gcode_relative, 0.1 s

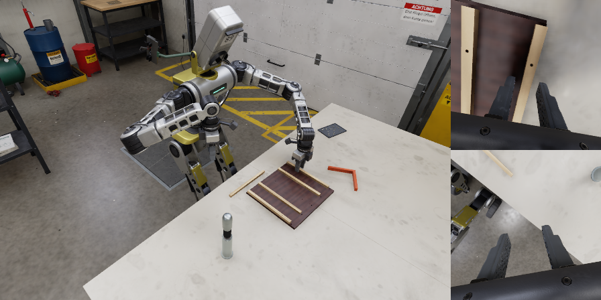R 332 -286 300, 1 -1 -100, 77 -64 1, 44. L 519 152 30, 0 0 -100, 11 99 0, 30. Base. Camera 929 -897 1011, -51 59 -63, 76 65 0

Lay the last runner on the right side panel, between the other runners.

T1 G91 G1 X4.9 Y12.8 Z-6.4 A-0.2 B-1.4 C1.3 S43.6
T2 G91 G1 X-1.5 Y0.9 Z16.3 A0.0 B0.0 C0.3 S30.3
